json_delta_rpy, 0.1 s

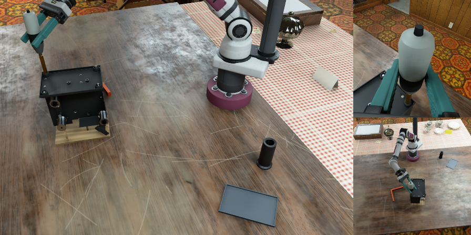R 408 -486 318, 87 -15 -46, -17 -99 0, 36. Camera 1024 250 795, -68 -31 -66, -42 91 1

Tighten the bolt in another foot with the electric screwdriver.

{"arm": {"position": {"x": -0.1, "y": -0.1, "z": 2.4}, "grip": 0.00}}
